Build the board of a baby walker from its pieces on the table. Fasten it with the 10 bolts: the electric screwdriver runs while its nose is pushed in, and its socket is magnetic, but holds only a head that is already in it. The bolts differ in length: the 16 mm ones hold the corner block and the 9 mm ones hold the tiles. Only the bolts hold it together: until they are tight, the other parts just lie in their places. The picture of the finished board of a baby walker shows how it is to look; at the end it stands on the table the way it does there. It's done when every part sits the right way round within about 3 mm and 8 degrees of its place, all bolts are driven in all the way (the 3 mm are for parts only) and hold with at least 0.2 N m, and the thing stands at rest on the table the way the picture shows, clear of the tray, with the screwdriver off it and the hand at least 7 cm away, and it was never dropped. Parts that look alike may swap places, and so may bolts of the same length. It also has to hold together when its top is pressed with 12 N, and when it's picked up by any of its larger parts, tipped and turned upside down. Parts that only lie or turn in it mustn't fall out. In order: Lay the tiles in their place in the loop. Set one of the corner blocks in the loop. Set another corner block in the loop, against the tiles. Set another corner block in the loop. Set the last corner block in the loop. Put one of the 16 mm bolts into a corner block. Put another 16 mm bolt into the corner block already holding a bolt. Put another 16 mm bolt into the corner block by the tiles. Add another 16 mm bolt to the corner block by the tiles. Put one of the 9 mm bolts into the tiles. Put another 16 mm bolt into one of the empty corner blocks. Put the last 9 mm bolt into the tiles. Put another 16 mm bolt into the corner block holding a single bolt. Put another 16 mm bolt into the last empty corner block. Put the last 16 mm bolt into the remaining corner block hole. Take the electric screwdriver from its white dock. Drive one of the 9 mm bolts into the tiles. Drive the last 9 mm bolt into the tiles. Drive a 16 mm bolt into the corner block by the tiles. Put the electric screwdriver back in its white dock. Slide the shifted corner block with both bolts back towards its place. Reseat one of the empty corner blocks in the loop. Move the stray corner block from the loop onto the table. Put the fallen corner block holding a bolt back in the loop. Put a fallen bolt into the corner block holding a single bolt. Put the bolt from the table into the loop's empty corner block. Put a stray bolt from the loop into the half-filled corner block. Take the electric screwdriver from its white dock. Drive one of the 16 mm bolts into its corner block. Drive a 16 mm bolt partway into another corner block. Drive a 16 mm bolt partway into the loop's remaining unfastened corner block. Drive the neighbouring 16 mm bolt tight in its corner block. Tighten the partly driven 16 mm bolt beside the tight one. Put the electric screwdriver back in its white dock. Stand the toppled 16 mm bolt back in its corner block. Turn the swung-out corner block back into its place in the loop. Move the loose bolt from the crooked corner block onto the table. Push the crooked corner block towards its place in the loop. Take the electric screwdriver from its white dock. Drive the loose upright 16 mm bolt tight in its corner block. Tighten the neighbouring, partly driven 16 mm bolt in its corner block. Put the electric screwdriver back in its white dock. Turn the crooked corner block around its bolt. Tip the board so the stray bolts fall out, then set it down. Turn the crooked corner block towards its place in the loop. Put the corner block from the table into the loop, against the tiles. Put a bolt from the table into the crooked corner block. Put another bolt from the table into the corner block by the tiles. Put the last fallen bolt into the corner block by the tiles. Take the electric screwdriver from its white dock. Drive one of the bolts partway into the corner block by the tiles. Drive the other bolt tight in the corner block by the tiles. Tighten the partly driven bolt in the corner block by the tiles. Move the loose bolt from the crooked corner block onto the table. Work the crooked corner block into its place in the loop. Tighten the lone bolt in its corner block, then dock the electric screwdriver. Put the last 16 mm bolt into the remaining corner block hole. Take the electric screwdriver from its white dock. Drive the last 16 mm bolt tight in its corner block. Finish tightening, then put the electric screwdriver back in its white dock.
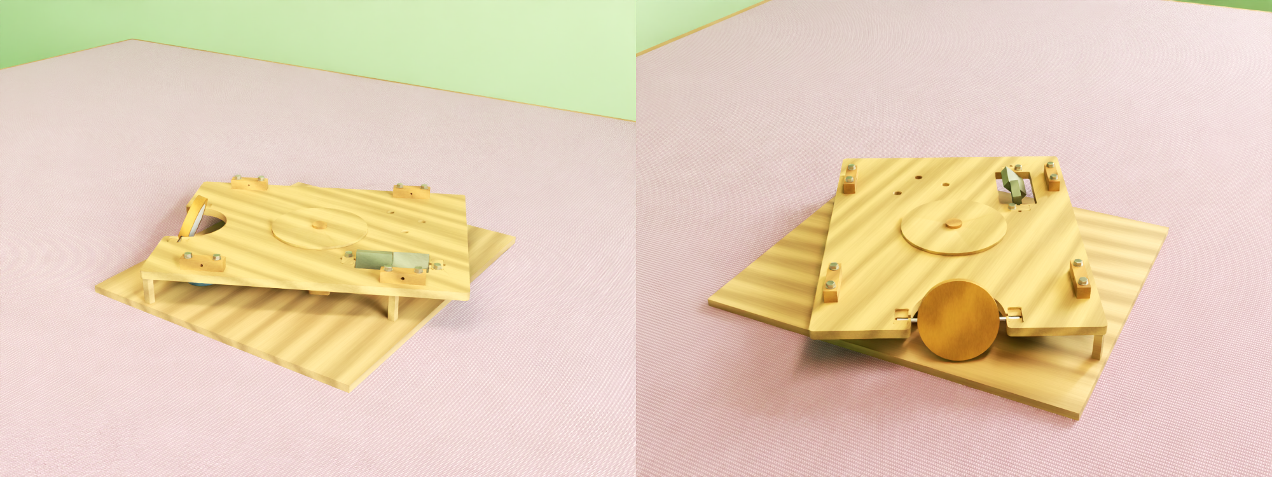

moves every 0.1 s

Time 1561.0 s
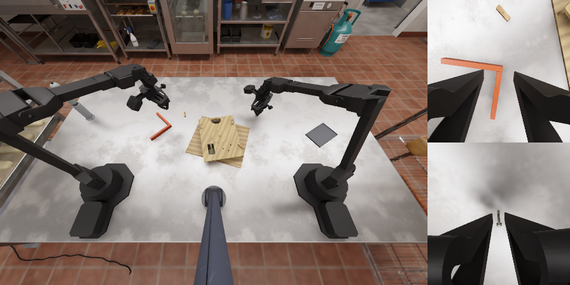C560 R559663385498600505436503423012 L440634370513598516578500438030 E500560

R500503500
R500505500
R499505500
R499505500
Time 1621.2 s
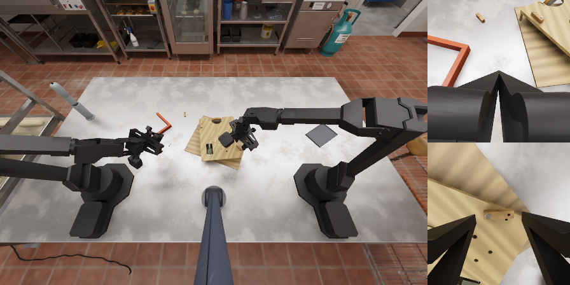C560 R527654327496600503555504417046 L444640332536569563586502449000 E500560

R499498501 L549482539492498513500
L552489541490499512500
L554494541489502511500
L555498541488504509500
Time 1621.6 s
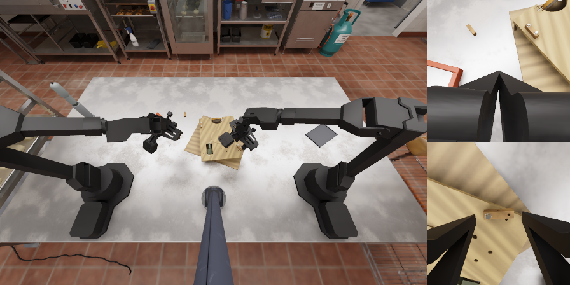C560 R527654327496600503555504417046 L459637345524580556584512447000 E500560

L555501541487507507500
L554504543486509504500
L553506544486511501500
L551509545487512499500
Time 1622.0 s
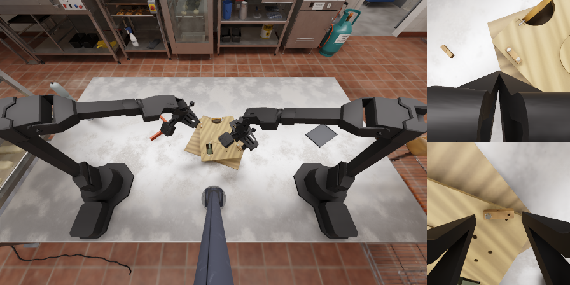C560 R527654327496600503555504417046 L476640358521589540576511435000 E500560

L550512545488513496500
L543518539490512495500
L532524530494509494500
L519525518497505495500
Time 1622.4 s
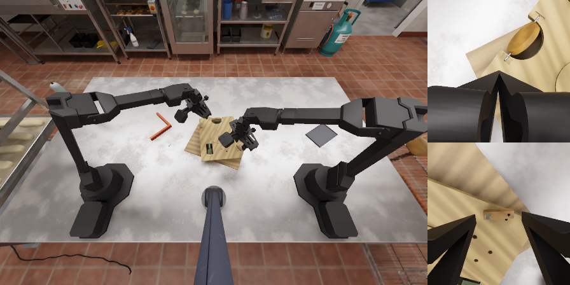C560 R527654327496600503555504417046 L489648370527593525565502424000 E500560

L511522509499502497500
L506516504
L504510503
L501507502500500499500
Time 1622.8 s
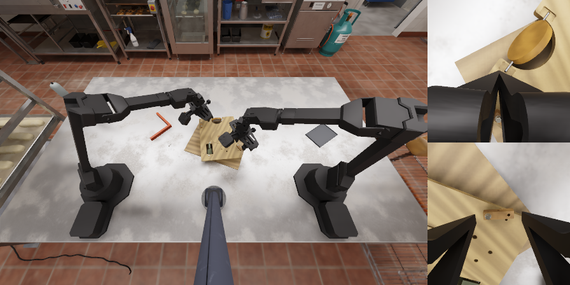C560 R527654327496600503555504417046 L491656372529593523564499423000 E500560

L499506500
L498506499499500500500
L497507499499500501500
L496511498498500502500
L494514497498500503500
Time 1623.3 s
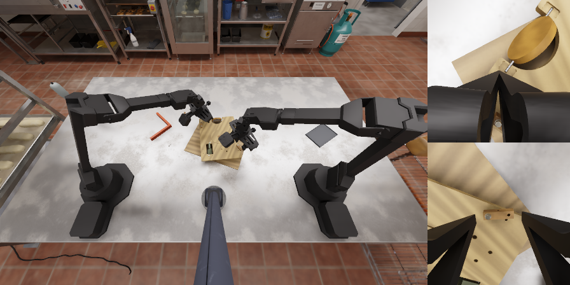C560 R527654327496600503555504417046 L491657371529593523564499423000 E500560

L494516497497500503500
hold
hold
hold
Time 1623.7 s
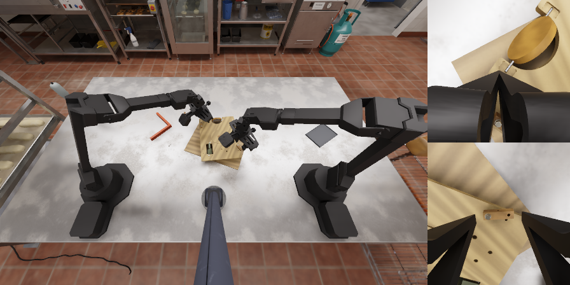C560 R527654327496600503555504417046 L491657371530593523564499423000 E500560

hold
hold
hold
hold
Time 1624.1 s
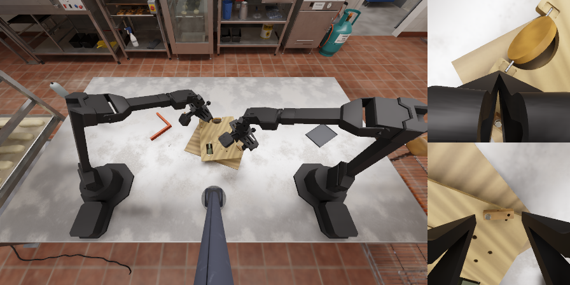C560 R527654327496600503555504417046 L491657371530593523564499423000 E500560

hold
hold
hold
hold
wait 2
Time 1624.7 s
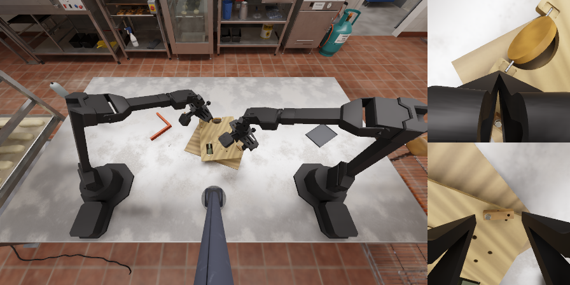C560 R527654327496600503555504417046 L491657371530593523564499423000 E500560

hold
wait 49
R498498501
R499501501501500501500
R499505501
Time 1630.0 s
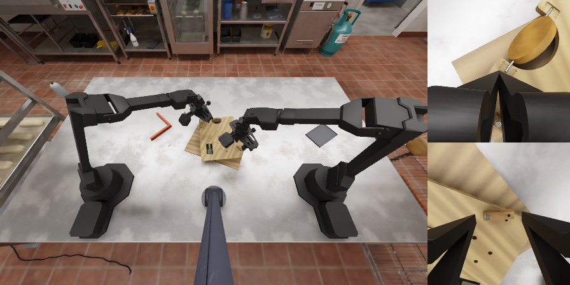C560 R527654327496600503555505417046 L491657372530593523564499423000 E500560

R500508501501499500500
R499509500
R499508500
R499507500
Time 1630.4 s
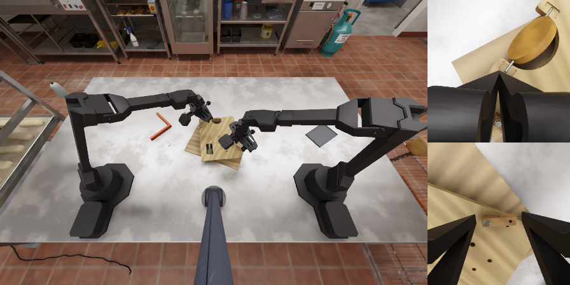C560 R527658327496600503555504417046 L491657372530593523564499423000 E500560

hold
hold
hold
R500499500500500501460
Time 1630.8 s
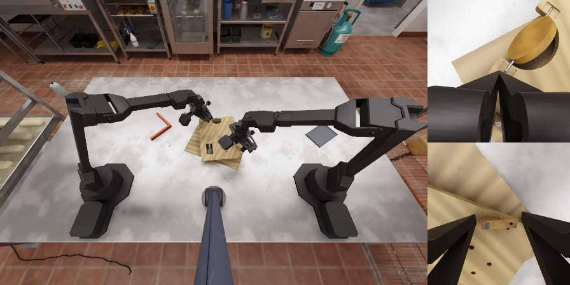C560 R527659327496600503556505417046 L491657372530593523564499423000 E500560

R500499500500500501460
R499499500500500501460
R499498501500500501466
hold
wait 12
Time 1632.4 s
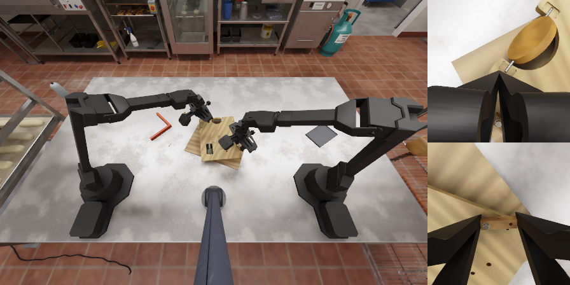C560 R527659327496600503556504417033 L491657372530593523564499423000 E500560

hold
R498496501501502501500
R497493501501504502500
R495491502501506503500
R493490502501509503500
R494492501500512503500
R494494501500514502500
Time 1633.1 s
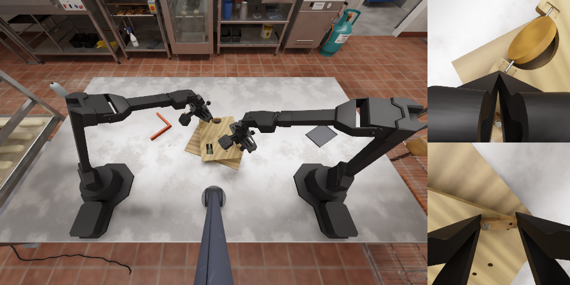C560 R527659327496600503552505415033 L491657372530593523564499423000 E500560

R494495501500514502500
R494495501500514502500
R494495501500514502500
R494495501500514502500
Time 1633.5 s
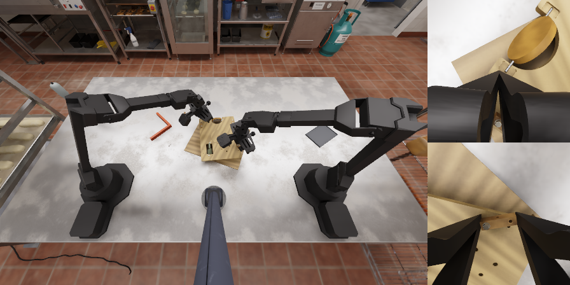C560 R526659327496600503543504410033 L491657372530593523564499423000 E500560

R494495501500514502500
R494495501500514502500
R494495501500513502500
R494495501500513502500
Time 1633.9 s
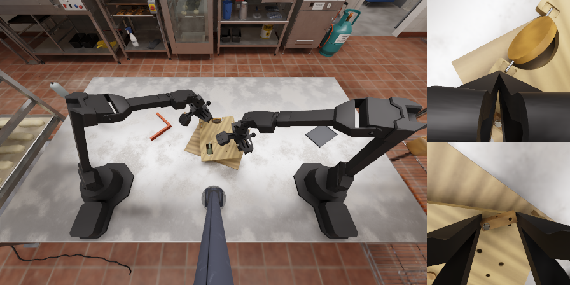C560 R526659327497600503532504405034 L491657372530593523564499423000 E500560

R494495501500512502500
R494495501500510502500
hold
R494495501500505502500
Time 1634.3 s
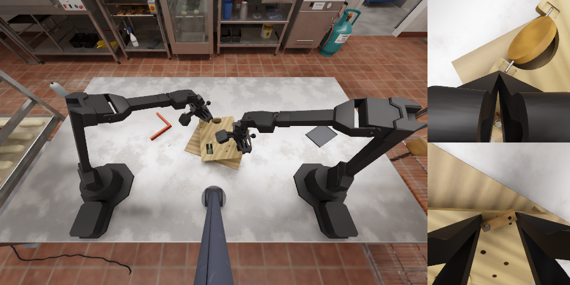C560 R526659327497600503523504403033 L491657372530593523564499423000 E500560

hold
hold
hold
hold
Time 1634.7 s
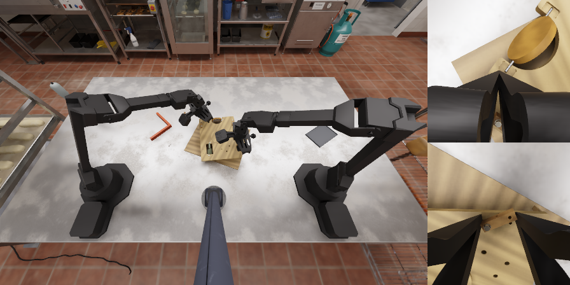C560 R526659327497600503522504403033 L491657372530593523564499423000 E500560

hold
hold
hold
hold
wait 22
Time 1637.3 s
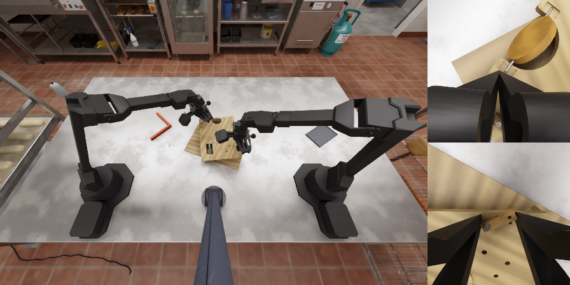C560 R526659327497600503521503402033 L491657372530593523564499423000 E500560

hold
hold
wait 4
R494495501501501502515
R495494501501500502511
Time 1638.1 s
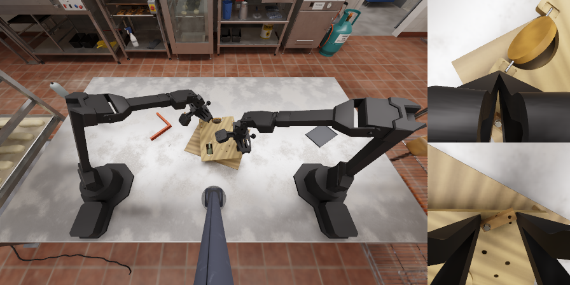C560 R526659327497600503521503402040 L491657372530593523564498423000 E500560

R497493502501499502500
R498492503
hold
hold
hold
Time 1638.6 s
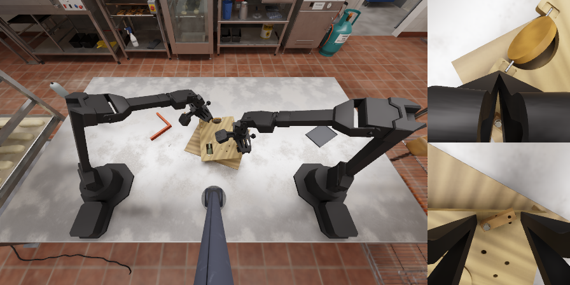C560 R526659327497600503522503402044 L491657372530593523564498423000 E500560

R497488502502500503500
R496481503
R495476503502500504500
R495472502
R494474502
